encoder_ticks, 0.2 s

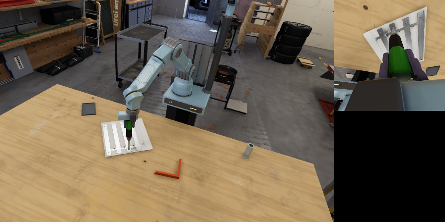R joints 5 48 -11 84 -4 57 -67, 643 -123 958, 1 1 -100, 51 -86 0, 33. Torso joints 574. Base. Camera 1406 257 1691, -79 -20 -58, -33 93 12
2107,2590,1919,3001,2006,2700,1289,33,574,0,0,2048

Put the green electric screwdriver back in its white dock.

2107,2593,1918,3001,2005,2699,1289,0,574,0,0,2048
